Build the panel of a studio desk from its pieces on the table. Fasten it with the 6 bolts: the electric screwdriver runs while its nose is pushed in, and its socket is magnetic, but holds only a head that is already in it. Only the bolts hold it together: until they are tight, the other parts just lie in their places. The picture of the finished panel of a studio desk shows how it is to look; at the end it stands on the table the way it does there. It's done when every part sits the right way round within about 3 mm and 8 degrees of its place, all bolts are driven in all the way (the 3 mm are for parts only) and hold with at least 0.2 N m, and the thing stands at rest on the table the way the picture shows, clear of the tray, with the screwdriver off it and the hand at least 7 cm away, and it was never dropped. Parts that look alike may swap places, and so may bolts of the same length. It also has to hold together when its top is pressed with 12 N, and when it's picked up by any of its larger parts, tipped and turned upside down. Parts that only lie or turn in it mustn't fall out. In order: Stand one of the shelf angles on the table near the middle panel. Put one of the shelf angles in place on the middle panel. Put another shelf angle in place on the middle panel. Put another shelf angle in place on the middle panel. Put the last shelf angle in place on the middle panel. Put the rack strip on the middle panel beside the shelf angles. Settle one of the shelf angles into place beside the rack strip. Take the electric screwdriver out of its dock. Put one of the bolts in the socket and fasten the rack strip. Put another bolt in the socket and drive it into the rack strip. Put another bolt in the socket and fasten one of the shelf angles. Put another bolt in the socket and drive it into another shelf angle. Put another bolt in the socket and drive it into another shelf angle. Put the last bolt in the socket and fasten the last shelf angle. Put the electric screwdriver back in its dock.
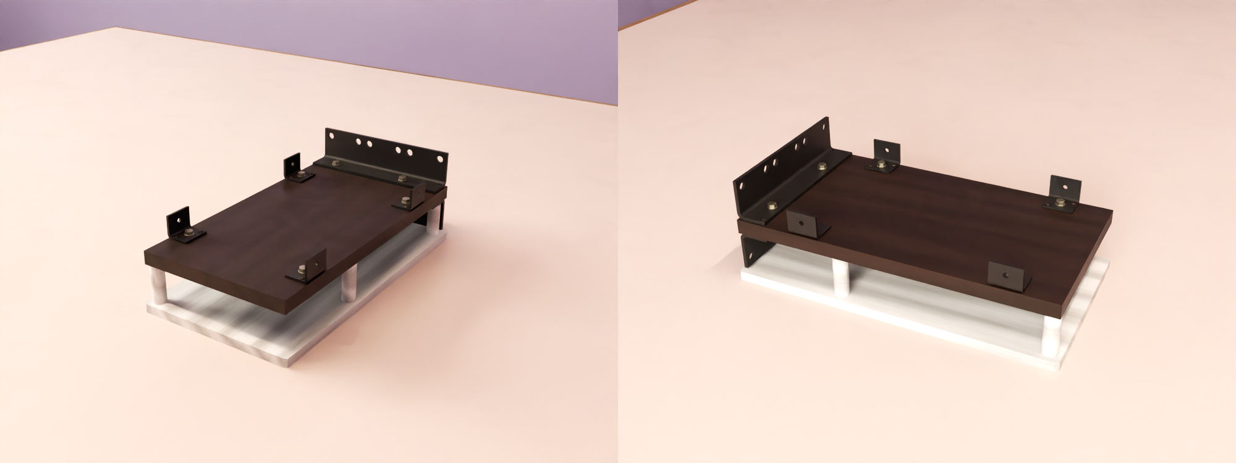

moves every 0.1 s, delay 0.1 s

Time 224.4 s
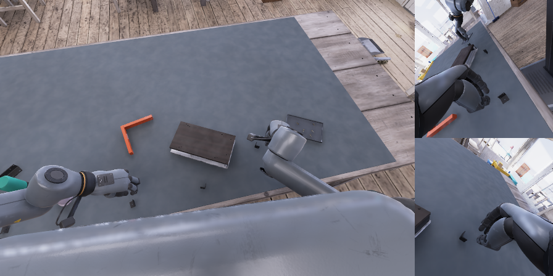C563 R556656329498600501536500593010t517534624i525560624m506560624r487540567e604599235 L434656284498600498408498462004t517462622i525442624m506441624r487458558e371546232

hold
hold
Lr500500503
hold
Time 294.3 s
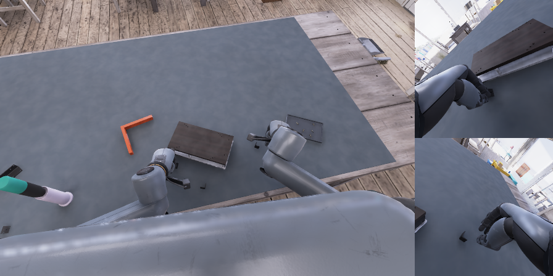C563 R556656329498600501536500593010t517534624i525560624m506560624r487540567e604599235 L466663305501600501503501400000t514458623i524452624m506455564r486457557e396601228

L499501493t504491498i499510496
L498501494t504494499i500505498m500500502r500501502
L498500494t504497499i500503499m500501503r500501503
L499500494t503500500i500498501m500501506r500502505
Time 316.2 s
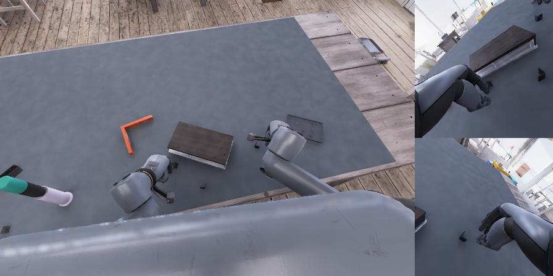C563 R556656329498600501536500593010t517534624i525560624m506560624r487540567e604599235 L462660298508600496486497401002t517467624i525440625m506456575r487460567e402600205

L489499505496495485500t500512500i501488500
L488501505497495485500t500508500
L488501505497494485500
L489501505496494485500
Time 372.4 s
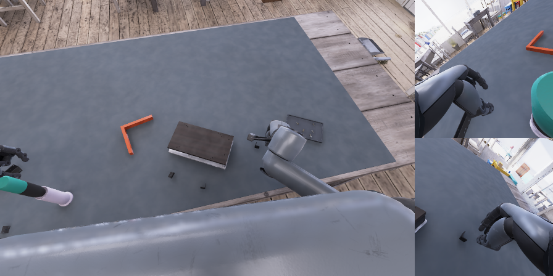C563 R556656329498600501536500593010t517534624i525560624m506560624r487540567e604599235 L350639293512599499515497401021t517480624i526428625m506456575r487460567e398589194

L472513464499496498500
L474514463499496499500
L477515463500496499500
L479515462500497498500
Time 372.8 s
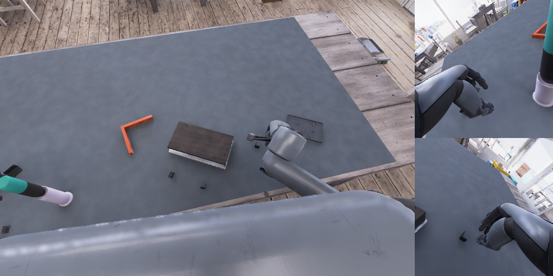C563 R556656329498600501536500593010t517534624i525560624m506560624r487540567e604599235 L338645277515599499521496402021t517480624i526428625m506456575r487460567e400588191

L480514461500497498500
L481514462500496498500
L482515464500496498500
L485516471
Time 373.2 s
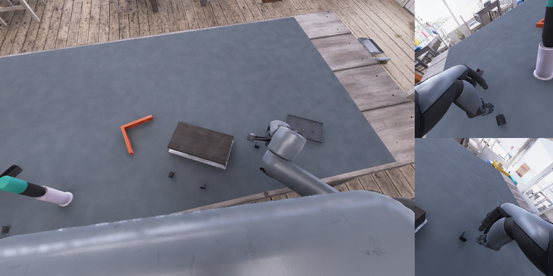C563 R556656329498600501536500593010t517534624i525560624m506560624r487540567e604599235 L330651260518598501526496404021t517480624i526428625m506456575r487460567e401588189

L492518484500499500500
L497517495499499500500
L500510499
hold
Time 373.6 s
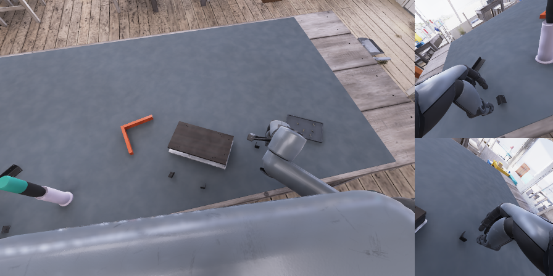C563 R556656329498600501536500593010t517534624i525560624m506560624r487540567e604599235 L327659254519598501528495404021t517480624i526428625m506456575r487460567e401589191

hold
L500500500
hold
hold
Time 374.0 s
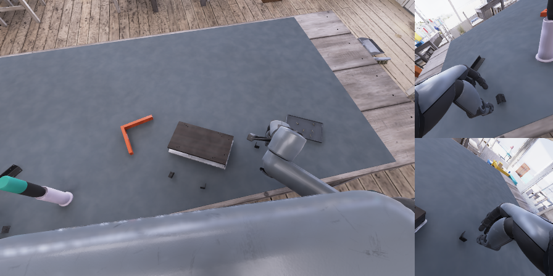C563 R556656329498600501536500593010t517534624i525560624m506560624r487540567e604599235 L327659253518598500528495404021t517480624i526428625m506456575r487460567e401589191

hold
hold
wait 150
R499496501500495500500
R497489503500485500500
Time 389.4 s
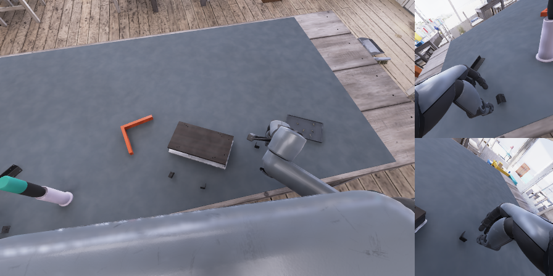C563 R556656329498600501533500594010t517534624i525560624m506560624r487540567e605598235 L327659254518598500528495404021t517480624i526428625m506456575r487460567e401589191

R497483504500477500500
R497481504500473500500
R497482504500472500500e527464514
R497485504500472500500
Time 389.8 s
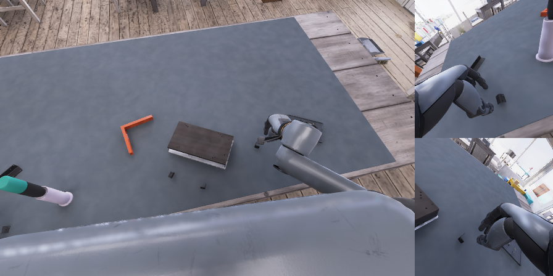C563 R554648330499600500495500600010t517534624i525560624m506560624r487540567e615586239 L326659254518598500528495404021t517480624i526428625m506456575r487460567e400589191

R496489505500472501500
R496493505500472501500
R496497505500472501500
R496502505500472500500
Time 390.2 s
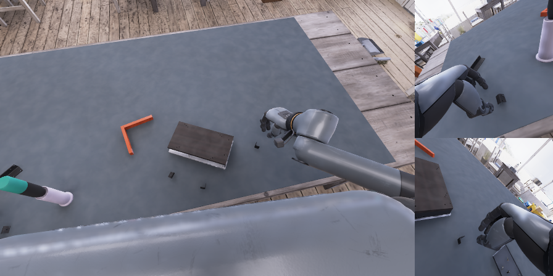C563 R552645332499600500454499589010t517534624i525560624m506560624r487540567e623571248 L327659254518598500528495404021t517480624i526428625m506456575r487460567e401589191

R496506506499472500500
R496510506499472501500
R497513505500472501500
R497516505500472500500
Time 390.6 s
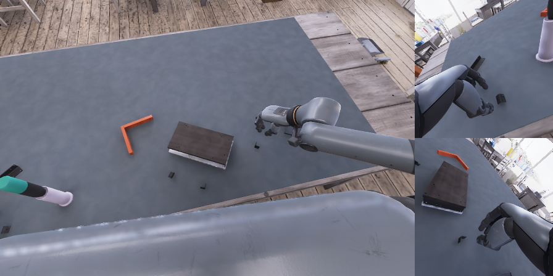C563 R551648334499600499425500566010t517534624i525560624m506560624r487540567e624562259 L327659253518598500528495404021t517480624i526428625m506456575r487460567e401589191

R497517505500476500500
R498517503500483500500
R499513501500490500500
hold
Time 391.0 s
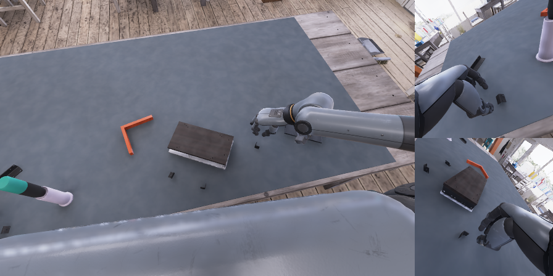C563 R550656335499600499408500539010t517534624i525560624m506560624r487540567e621559272 L327659253518598500528495404021t517480624i526428625m506456575r487460567e401589191

R500500500500499500500
hold
hold
hold
hold
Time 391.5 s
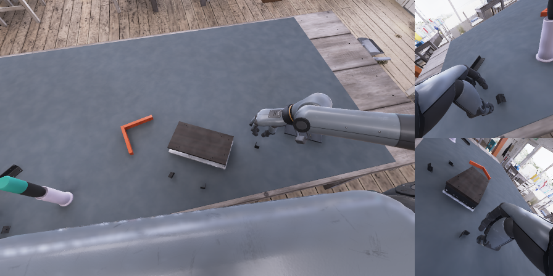C563 R550656335499600500407500538010t517534624i525560624m506560624r487540567e621559273 L327659254518598500528495404021t517480624i526428625m506456575r487460567e401589191

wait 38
R499501499t500499500i500501500m500501500
R495505493t500497500i500503500m500503500
R490510484499499501500
R491515485
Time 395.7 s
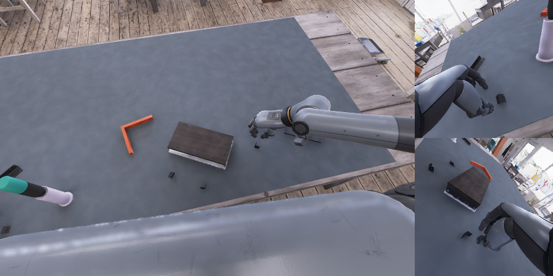C563 R548658332499600499407499537014t517532624i525562624m506563624r487540567e621561272 L327659253518598500528495404021t517480624i526428625m506456575r487460567e401589191

R496518492
R499514496
R499507496
R499503496
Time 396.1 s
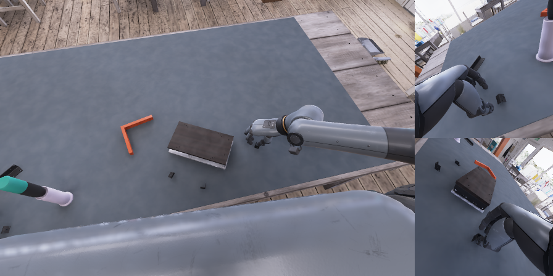C563 R547664329499600498407499537016t517531624i525563624m506563624r487540567e620565271 L327659253518598500528495404021t517480624i526428625m506456575r487460567e401589191

R498500496
R498499496
R499500495
R499500495
